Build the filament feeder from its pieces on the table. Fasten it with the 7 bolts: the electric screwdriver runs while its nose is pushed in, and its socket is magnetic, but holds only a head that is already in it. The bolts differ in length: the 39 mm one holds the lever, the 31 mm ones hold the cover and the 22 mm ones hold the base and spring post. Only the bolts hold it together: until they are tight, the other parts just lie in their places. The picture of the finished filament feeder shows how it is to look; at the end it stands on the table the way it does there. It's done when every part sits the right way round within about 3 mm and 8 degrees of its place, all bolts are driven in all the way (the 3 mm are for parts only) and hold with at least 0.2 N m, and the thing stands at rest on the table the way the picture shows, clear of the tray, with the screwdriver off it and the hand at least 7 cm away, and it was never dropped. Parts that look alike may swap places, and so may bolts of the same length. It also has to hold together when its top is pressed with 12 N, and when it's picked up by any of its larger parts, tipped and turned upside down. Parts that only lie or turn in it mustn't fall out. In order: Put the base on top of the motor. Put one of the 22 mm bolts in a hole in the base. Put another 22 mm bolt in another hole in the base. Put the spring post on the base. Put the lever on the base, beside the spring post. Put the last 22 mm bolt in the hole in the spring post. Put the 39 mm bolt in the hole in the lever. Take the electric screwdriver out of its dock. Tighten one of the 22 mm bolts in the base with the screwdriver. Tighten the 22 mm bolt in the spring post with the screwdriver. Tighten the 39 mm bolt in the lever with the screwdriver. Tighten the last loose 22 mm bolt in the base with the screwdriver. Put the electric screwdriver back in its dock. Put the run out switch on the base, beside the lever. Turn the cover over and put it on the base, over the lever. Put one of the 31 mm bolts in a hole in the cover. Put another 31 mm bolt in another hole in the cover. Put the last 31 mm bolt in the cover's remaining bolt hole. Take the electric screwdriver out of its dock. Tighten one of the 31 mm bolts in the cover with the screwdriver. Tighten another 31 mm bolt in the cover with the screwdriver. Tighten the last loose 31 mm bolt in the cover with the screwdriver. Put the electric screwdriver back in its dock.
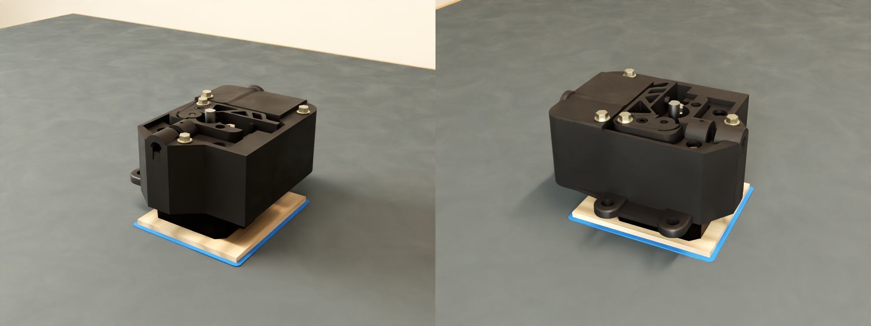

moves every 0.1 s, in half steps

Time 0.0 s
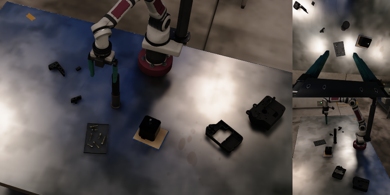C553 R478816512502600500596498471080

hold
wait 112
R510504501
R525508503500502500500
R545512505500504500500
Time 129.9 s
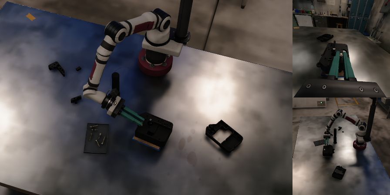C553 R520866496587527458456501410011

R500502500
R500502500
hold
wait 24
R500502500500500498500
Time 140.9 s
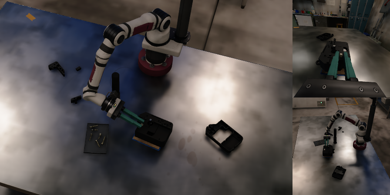C553 R520869496587526458457501410015

R496498502
R492496503
R485492506498498502500
R477488509497498504500
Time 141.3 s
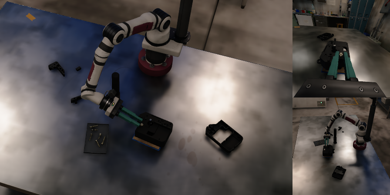C553 R517868497587527459457500410015

R475480511491498507500
R475472507486494514500
R476468505478490521500
R478464501469488528500
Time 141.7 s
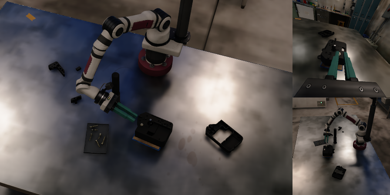C553 R512862498585532459463482409015

R478464501464484533500
R478466501462482535500
R478470501462480537500
R478476501462476539500
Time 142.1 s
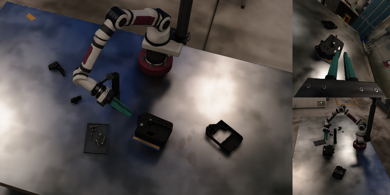C553 R507855498581543460485449415015

R476478499462474539500
R476480499462474537500
R476482499462472537500
R476486499464470537495
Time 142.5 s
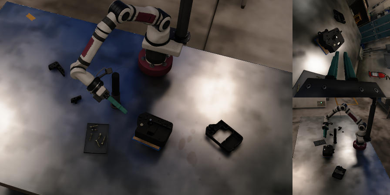C553 R501851498575553462518427434015

R476488499466468536500
R476490501468466536500
R476492501468464536500
R476494501470464536500
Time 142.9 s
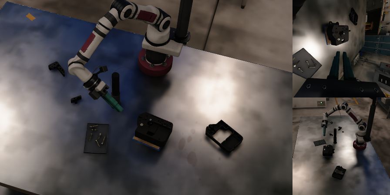C553 R495849497569564466552424462010

R476496501470462536500
R476500503472460536500
R474502503474458533500
R474504501476456531500
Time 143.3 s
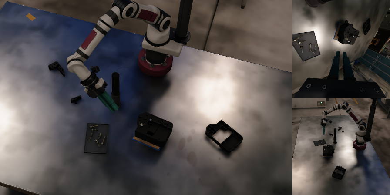C553 R490848497561574471577436498010

R474506501476456531500
R474508501478456531500
R474510501480454531500
R474514501481452528500
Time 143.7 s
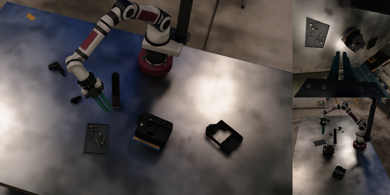C553 R485850497552582478583457536010

R474518501481450526500
R474520501483448526500
R474524501485448526500
R474530501485448524500
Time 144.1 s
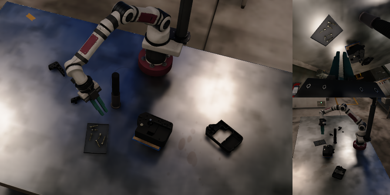C553 R479855498543589486568478570010

R474534503487448522500
R474538503491446521500
R474544501491444521500
R474552501492444519500
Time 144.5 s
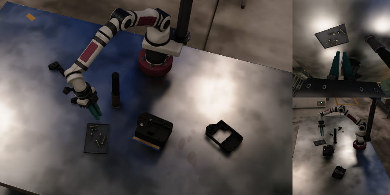C553 R474864498534594494535493593010

R476560503494446515500
R476566503494448513500
R480566502496456513500
R484560502497464510500
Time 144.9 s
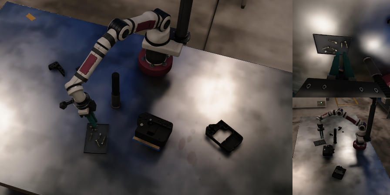C553 R470878499526597502500498600010

R488544501499476506500
R494528501499488504500
R498512500498496502500
hold
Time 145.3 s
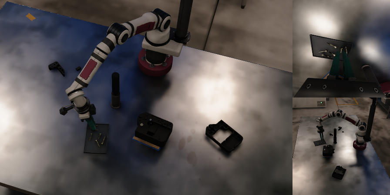C553 R469883499523597503491499600010

hold
hold
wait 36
R500502498
R500506498500498500500
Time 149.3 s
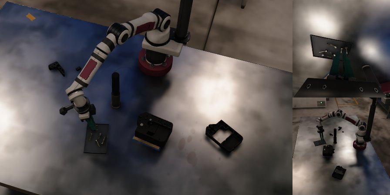C553 R469883499523597503491499600010

R502510500
R504516500500498500500
R504520500500498500500
R504518500
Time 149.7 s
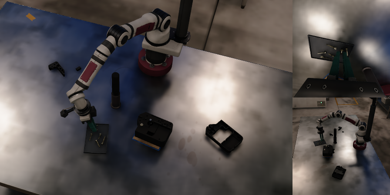C553 R469887499523597504490499599010

R504514500
R504510500
R502508500
hold
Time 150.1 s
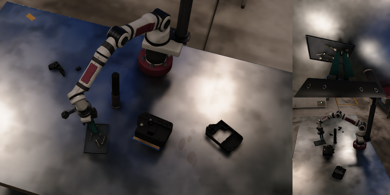C553 R470889499523597504490499599010

R500502500500500500505
hold
hold
hold
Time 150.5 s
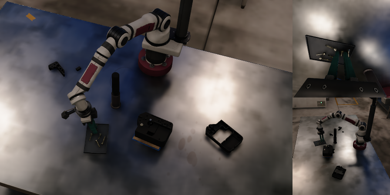C553 R470889499523597504490499599015

hold
R496500500
R492500501
R490500501
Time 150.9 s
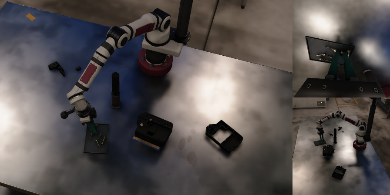C553 R469889499523597504490499599015

R490500499
R492500499
R494500501
R498502500
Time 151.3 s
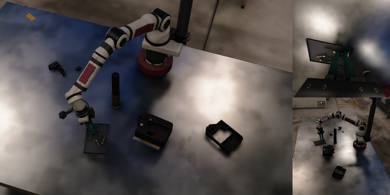C553 R468889499523597504490499599015

hold
R500500500
R500500500500500500486
hold
hold
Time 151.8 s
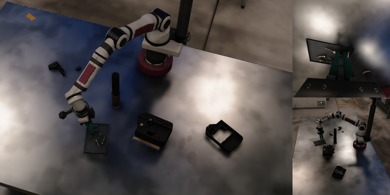C553 R468889499523597504490499599011

hold
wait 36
R500496500
R500492500
R500488500
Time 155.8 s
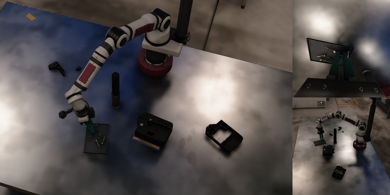C553 R468888499523597504490499599011

R500484502
R502480502500500502500
R508478501503498506500
R514476502503498512500
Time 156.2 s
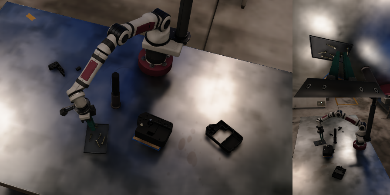C553 R469884499520598504489498599011

R523474505504498516500
R535470508505496526500
R548466510508494533500
R556462511509494541500
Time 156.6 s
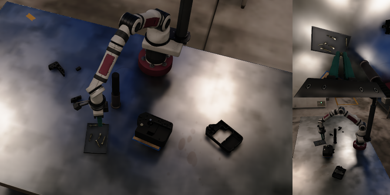C553 R477877501498600508487492599011

R562462513508494545500
R566464512504492546500
R566468510500492546500
R566470510498492547500
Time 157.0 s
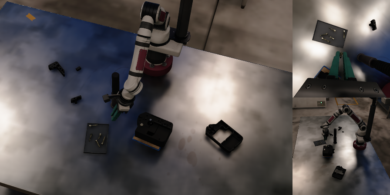C553 R490870504464593507486487598011

R568472510496492547500
R571472507492492549500
R573474507488492550500
R575476505484490550500
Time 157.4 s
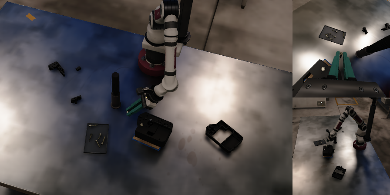C553 R506864506432574497484490598011

R573480505482488551500
R569484504482488547500
R561490505483490538500
R549500504486492530500
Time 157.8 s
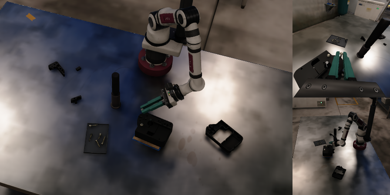C553 R520861508414547481477498597011

R534508502489494522500
R522514501494496513500
R512514501497498506500
R504512500
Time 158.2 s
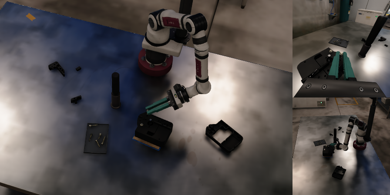C553 R524864508411538477475500597011

R500510500
R500504500500500500500
hold
R500500500
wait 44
R502504500
